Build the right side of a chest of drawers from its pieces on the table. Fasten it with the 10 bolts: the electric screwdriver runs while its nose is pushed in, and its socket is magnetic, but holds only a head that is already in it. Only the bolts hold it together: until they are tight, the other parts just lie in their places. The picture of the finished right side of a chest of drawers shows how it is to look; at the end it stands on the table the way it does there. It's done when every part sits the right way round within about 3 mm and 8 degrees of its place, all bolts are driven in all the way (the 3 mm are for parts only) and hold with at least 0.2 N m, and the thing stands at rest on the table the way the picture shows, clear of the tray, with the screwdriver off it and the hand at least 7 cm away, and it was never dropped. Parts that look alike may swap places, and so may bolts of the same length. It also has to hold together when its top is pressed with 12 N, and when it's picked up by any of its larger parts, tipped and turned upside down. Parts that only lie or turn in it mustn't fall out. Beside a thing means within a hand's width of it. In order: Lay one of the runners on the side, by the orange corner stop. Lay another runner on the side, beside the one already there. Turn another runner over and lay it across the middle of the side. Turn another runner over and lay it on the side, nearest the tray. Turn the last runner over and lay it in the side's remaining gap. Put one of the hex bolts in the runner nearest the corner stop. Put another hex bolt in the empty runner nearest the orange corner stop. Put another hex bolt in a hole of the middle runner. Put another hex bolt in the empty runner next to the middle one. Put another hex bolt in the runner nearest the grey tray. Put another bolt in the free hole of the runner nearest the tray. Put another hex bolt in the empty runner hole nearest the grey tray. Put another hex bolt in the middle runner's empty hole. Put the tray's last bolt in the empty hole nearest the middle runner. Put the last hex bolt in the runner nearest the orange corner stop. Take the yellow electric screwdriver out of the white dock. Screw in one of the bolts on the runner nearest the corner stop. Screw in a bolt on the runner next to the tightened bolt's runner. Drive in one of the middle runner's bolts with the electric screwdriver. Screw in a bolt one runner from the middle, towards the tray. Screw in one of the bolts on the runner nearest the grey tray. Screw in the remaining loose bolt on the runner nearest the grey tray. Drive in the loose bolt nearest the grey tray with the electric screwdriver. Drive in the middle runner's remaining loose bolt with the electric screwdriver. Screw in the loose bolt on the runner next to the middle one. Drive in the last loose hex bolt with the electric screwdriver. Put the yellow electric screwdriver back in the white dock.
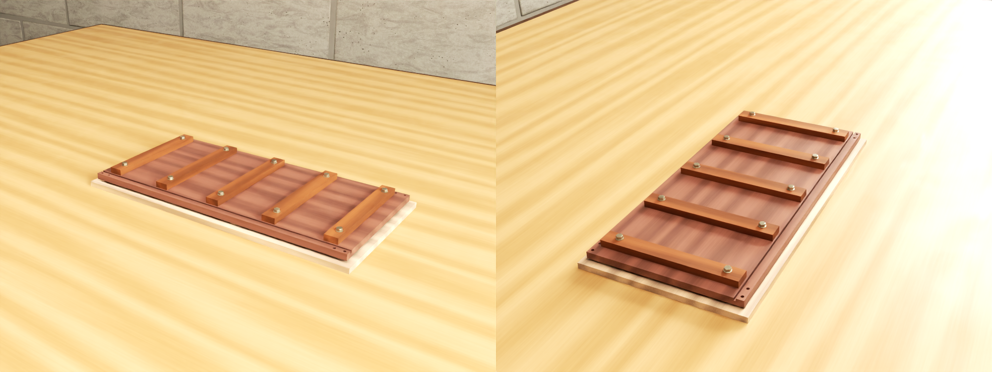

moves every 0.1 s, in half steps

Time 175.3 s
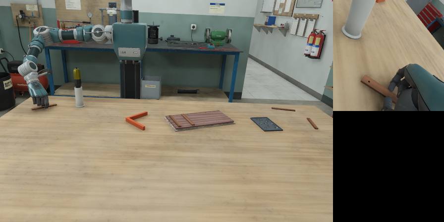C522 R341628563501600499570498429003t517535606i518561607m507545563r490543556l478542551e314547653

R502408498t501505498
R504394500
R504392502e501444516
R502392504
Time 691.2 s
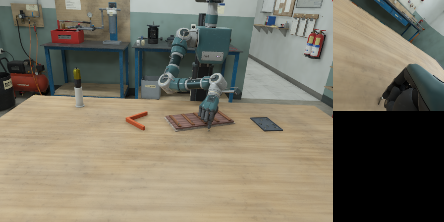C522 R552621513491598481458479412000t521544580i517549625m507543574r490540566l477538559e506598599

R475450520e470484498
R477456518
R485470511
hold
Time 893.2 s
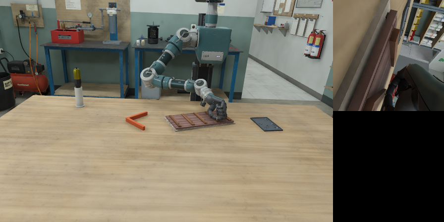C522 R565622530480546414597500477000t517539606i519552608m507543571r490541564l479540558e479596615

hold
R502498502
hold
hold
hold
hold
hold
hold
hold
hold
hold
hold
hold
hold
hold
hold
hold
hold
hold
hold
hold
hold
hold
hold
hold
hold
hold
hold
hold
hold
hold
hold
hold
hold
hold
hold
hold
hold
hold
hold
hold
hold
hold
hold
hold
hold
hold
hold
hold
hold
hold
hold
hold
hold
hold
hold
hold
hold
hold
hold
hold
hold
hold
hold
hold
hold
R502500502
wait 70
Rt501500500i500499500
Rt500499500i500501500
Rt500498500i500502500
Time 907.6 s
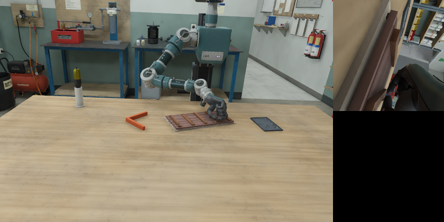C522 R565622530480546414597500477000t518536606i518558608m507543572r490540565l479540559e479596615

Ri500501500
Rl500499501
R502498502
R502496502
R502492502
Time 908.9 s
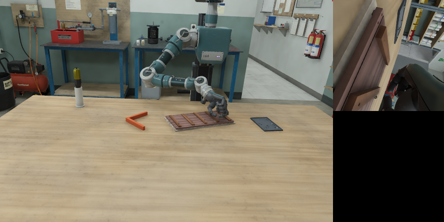C522 R566619530480546414597500477001t518535606i518559608m507543574r490541566l479539560e479595614

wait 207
R500492502
R502480502
R502470502
R502470502
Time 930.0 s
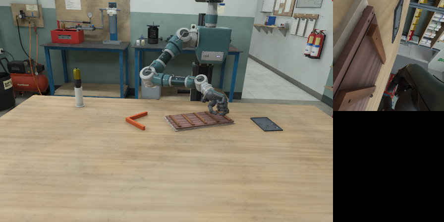C522 R566616530480546414597500477001t518535606i518559608m507543574r490541566l479539560e478594613

R500478502
hold
R502496502
hold
hold
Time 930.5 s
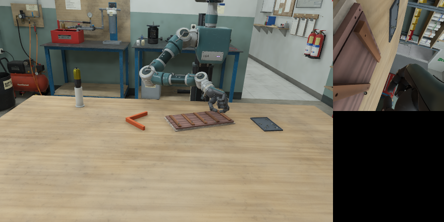C522 R566613530480546414597500477001t518535606i518559608m507543574r490541566l479539560e478593612

hold
Ri500499501
Rt500504495i499498508
Rt501507490i499493514
Rt503508480i498494515
Rt503506481i500491508
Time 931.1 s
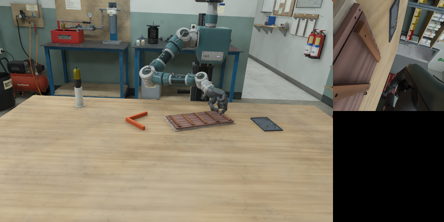C522 R566613530480546414597500477000t519542596i517555623m507543574r490541566l479539560e478593612

Rl499500500
Rt501501492
Ri500497499
Rt500500497
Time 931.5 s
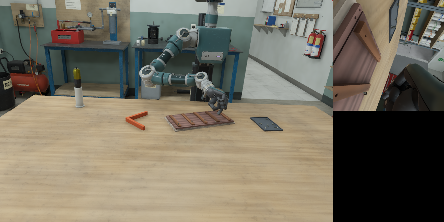C522 R566613530480546414597500477000t521545581i517548625m507543574r490541566l478539560e478593612

hold
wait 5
R500496502502500500500
R500486500510498497500
R500476496520498493500
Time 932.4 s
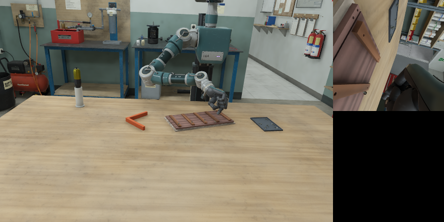C522 R565612530480549415597500478000t521544580i517548624m507543574r490541566l478539560e478591611

R500476494533496488500
R499484492543494485500
R497490490549494481500
R497494490553494478500
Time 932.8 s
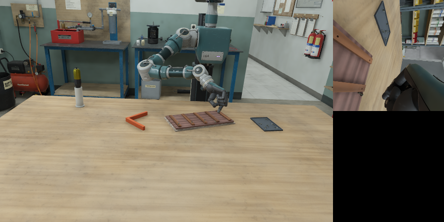C522 R565610529489571430598496480000t521544580i517548624m507543574r490541566l478539560e475581604

R497500490553496478500
R499504488553496476500
R499510490553496476500
R499514488550498475500
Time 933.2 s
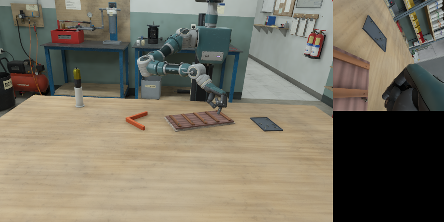C522 R565611527503592460597488480000t521544580i517548624m507543574r490541566l478539560e476574600

R499520490549498477500
R499524492545500479500
R502526496535500484500
R502526498523500488500e518512493
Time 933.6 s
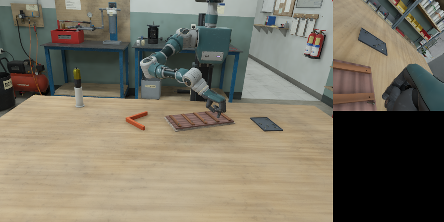C522 R565616526516598487595482476000t521544580i517548624m507543574r490541566l478539560e481577597

R502516500
hold
R502500502500500500500
hold
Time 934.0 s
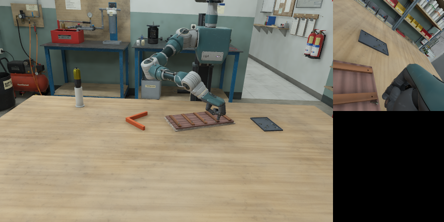C522 R565618526520598494595480475000t521544580i517548624m507543574r490541566l478539560e482577596

hold
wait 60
R502500502
R502506502
R502512502
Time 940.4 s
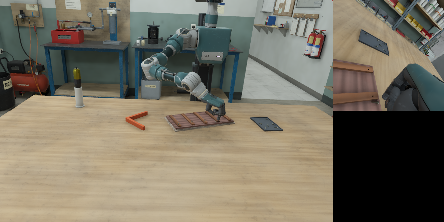C522 R565619526520598494595480475000t521544580i517548624m507543574r490541566l478539560e482577596

R502514502
R502512500
R502510500
R500506502
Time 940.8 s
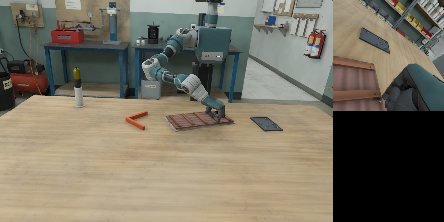C522 R565622526520598495595480475000t521544580i517548624m507543574r490541566l478539560e483579596

R496502504
R494500504
R492498503
R492498503
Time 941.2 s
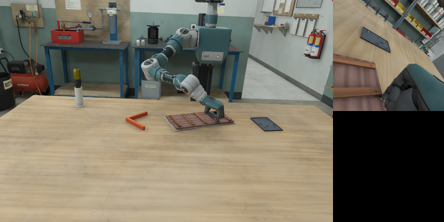C522 R564622526520598494595480475000t521544580i517548624m507543574r490541566l478539560e482579597

R490498505
R492500507
R492500507
R492498507
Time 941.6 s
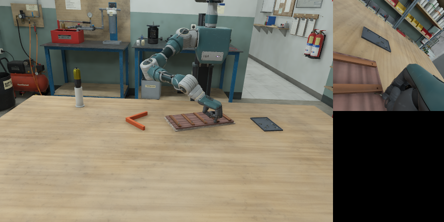C522 R562622527520598494595480475000t521544580i517548624m507543574r490541566l478539560e481579598

R492498507
R492498505
R492498505
R492498505
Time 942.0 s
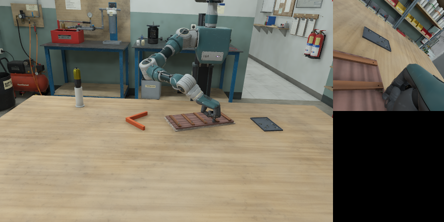C522 R560622527520598494595480475000t521544580i517548624m507543574r490541566l478539560e479579599

R492498507
R492498505
R496498504
R500496502
